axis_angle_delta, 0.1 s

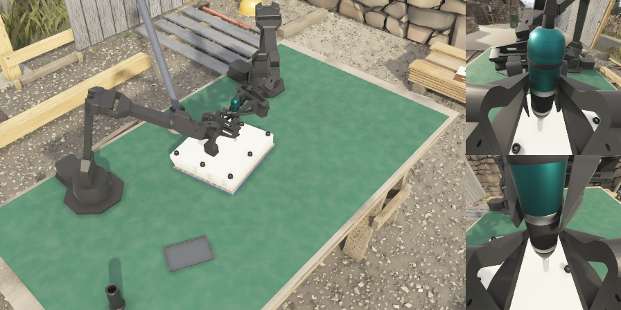R 327 4 214, -10 93 -34, 99 11 0, 38. L 328 -4 250, -10 -97 -22, -100 10 0, 31. Camera 1256 -977 1271, -51 53 -67, 73 69 -1

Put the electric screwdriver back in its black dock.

right position: 0.1 0.2 -0.1; rotation: 0.11 -0.22 -0.97 0.1; gripper: 2.7
left position: 0.0 0.0 0.0; gripper: 2.7
